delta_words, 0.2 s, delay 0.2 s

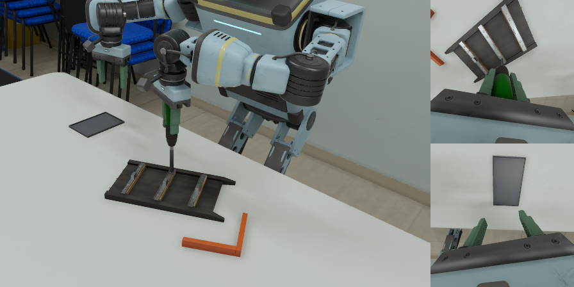R -280 560 1318, 0 100 0, -92 0 39, 70. L -71 538 1006, 1 100 0, -53 1 85, 31. Base. Camera 1461, 4 50 87, 100 -8 0

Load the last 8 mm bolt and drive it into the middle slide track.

R right 0 L left 2 down 1 away 1 tipaway 0 close 31
